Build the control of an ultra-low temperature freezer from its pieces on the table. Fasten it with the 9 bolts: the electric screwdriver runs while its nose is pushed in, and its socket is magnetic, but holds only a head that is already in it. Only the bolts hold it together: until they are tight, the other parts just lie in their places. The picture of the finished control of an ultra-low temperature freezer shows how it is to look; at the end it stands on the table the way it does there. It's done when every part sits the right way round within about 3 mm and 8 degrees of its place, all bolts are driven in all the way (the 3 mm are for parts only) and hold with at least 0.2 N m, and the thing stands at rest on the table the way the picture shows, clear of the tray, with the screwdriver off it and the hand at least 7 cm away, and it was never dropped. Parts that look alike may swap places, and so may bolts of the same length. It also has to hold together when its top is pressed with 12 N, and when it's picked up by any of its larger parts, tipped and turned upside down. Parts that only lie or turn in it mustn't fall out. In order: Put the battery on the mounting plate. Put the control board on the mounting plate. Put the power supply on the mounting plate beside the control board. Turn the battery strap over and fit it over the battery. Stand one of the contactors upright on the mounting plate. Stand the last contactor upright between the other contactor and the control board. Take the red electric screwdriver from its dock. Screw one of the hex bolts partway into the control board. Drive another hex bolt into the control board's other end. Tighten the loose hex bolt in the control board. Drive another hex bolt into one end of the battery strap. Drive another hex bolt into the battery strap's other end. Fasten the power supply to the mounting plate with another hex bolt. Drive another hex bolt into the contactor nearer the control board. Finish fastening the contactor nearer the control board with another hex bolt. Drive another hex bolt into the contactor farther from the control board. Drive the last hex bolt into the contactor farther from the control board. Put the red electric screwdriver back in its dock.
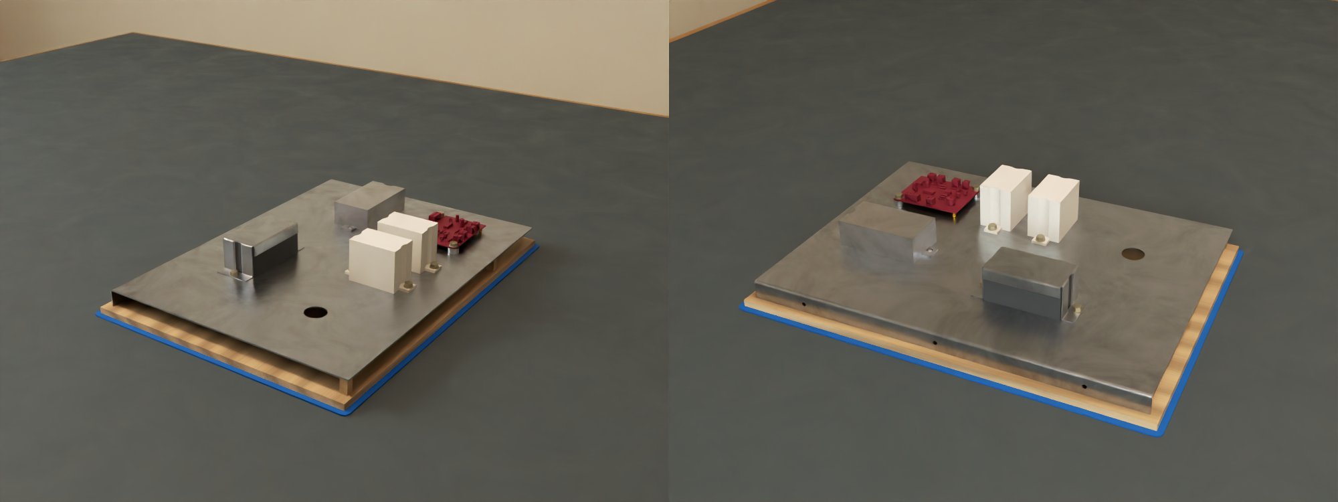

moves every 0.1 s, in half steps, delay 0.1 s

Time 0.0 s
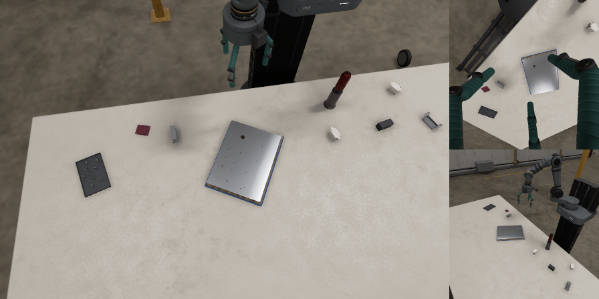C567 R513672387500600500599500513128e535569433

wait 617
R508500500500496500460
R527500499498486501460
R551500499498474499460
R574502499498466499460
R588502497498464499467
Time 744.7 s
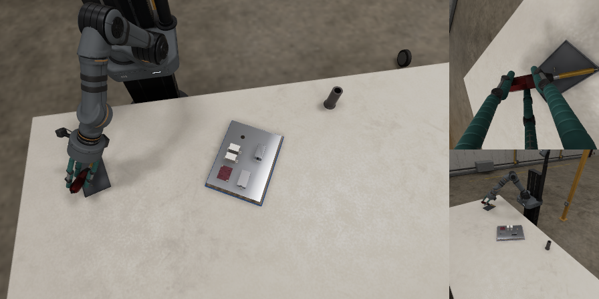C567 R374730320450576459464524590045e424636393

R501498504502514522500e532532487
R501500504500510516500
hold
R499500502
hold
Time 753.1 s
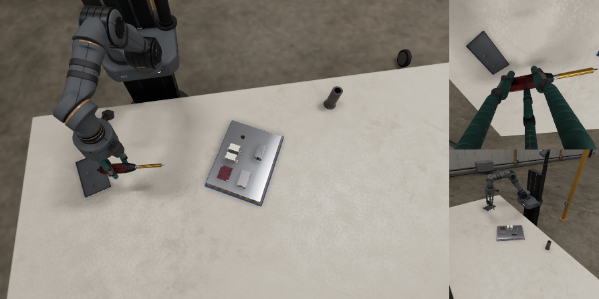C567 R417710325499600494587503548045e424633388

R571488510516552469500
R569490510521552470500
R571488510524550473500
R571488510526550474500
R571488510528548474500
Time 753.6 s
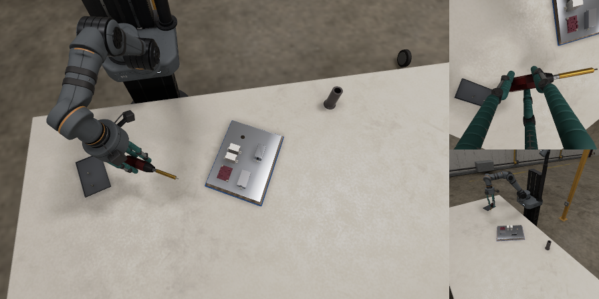C567 R435707328526596506597474500045e423636381

R569488510529548476500
R569488510533546477500
R571490510535544478500
R570490508538544479500e509524481
R569490510538544481500
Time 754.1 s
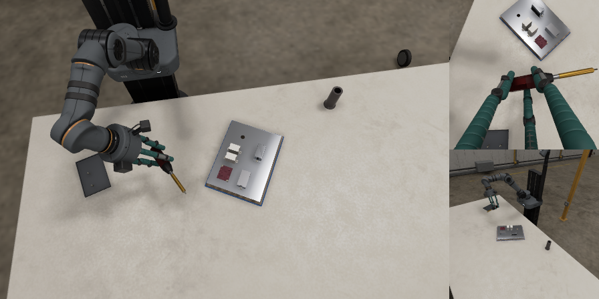C567 R454705330550585518579464451045e423641375

R567490511541540483500
R567490509543538482500
R566490507545538484500
R567490511548536485500
R565492511548532487500
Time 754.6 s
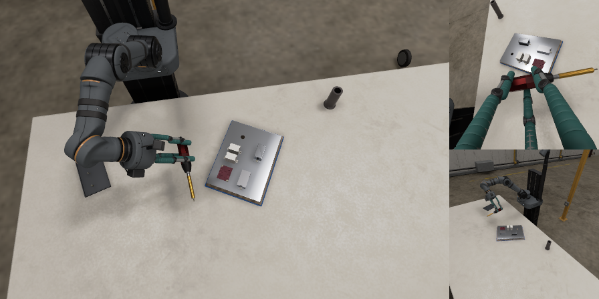C567 R473703333570566527549483415045e426647371

R563494510550530486500
R562492508552528486500
R562492508553526488500
R562492508555522489500
R560492509555520489500
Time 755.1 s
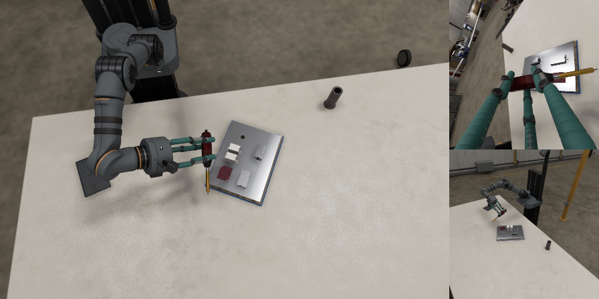C567 R490701335584542534526524406045e430655367

R558492509558518491500
R556494510558516491500e522538490
R552496509560512492500
R547496506558508493500
R538496504554506492500
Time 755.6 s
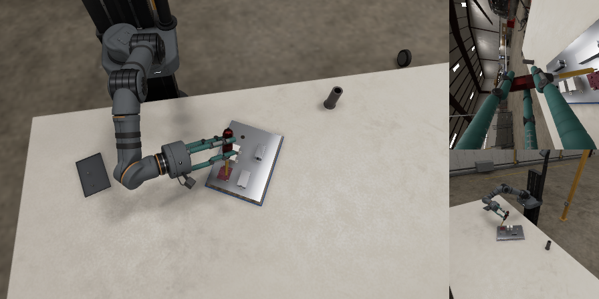C567 R505700337591515538518569430045e436665363

R530500504546504494500
R519510503532502496500
R511520501518500497500
R502524499508500500500
R500520500
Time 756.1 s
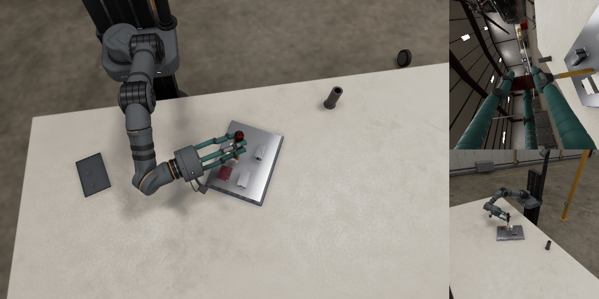C567 R511703338592498538520587454045e438673359

R500512500
R501508502
hold
R500502500
hold
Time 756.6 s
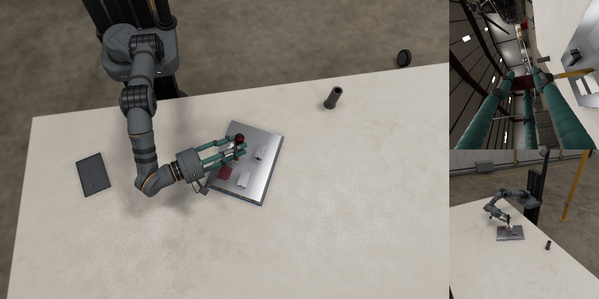C567 R511706338592499538520587454045e438674359

hold
hold
hold
hold
hold
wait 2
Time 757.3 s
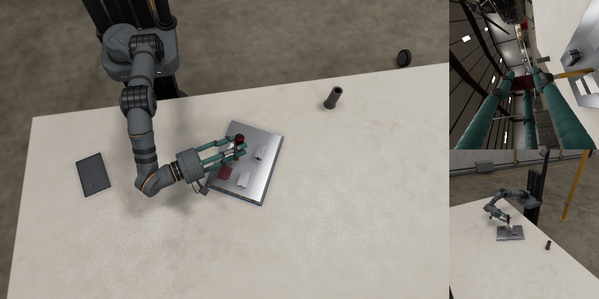C567 R511706338592499538520587454045e438674359

hold
hold
hold
hold
hold
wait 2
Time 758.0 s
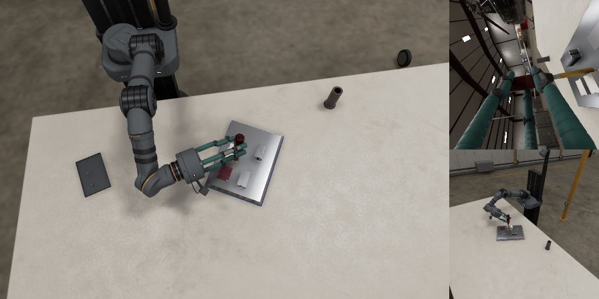C567 R511706338592499538520587454045e438674359

hold
hold
hold
hold
hold
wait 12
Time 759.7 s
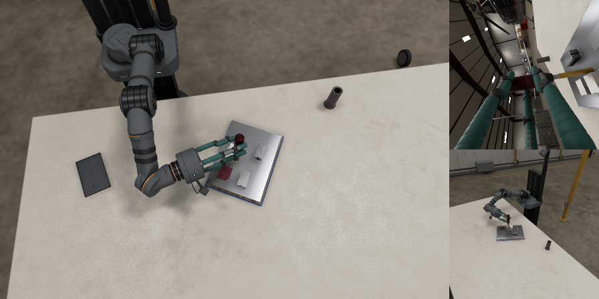C567 R511706338592499538520587454045e438674359

hold
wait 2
R498500501
R496502501
R496502501
R496502501
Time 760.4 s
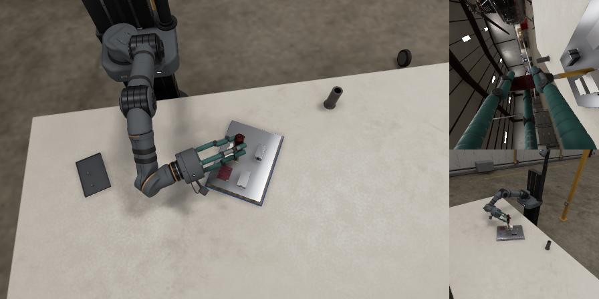C567 R511706338592499538520587454045e438674359

R499502502
hold
R500502500
R500502500
R500502500
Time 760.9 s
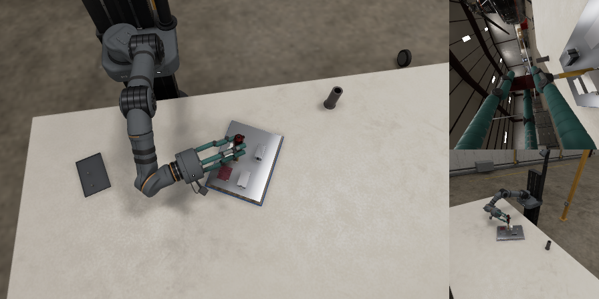C567 R511707338592499538520587454045e438674359

R501502502
R500502500
R500502500
hold
hold
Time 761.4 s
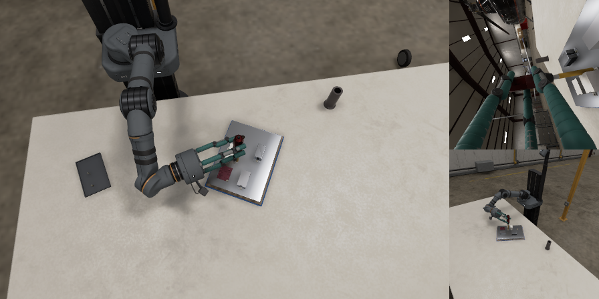C567 R511708338592499538520587454045e438675358

R500500500
R500502500
hold
R500502500
hold
hold
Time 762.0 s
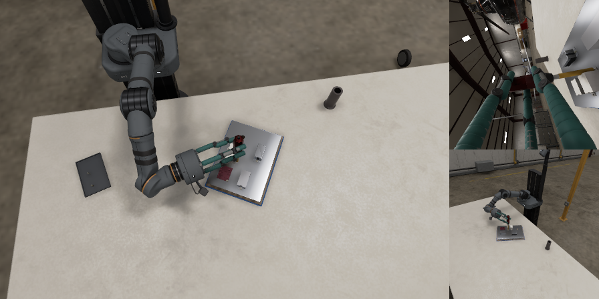C567 R511708338592499538520587454045e438675358

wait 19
R500502500
R500504500
R500506500
R501508502
R501510502500500500500
R502510501
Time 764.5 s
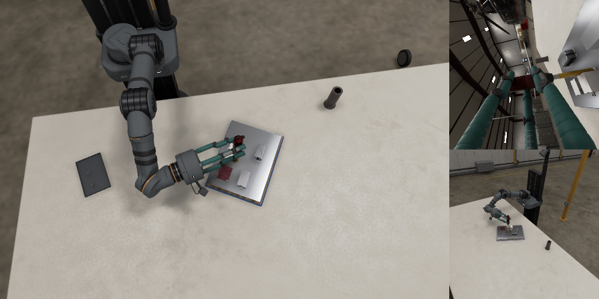C567 R511709338593498538520587454045e438676358

R502510501
hold
hold
hold
hold
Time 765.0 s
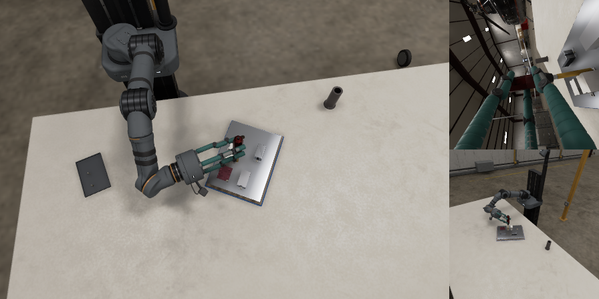C567 R511709338593498538520587454045e438676358

hold
R502508501
hold
hold
hold
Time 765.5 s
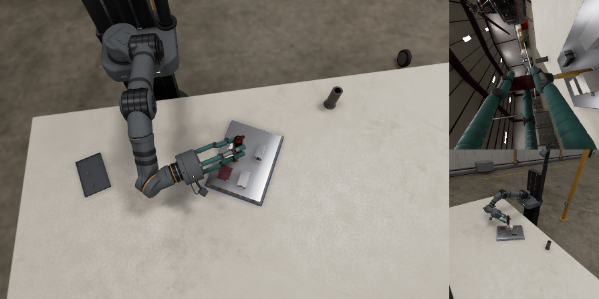C567 R511709338593498538520587454045e438676358

hold
R502508501
hold
hold
R502508501
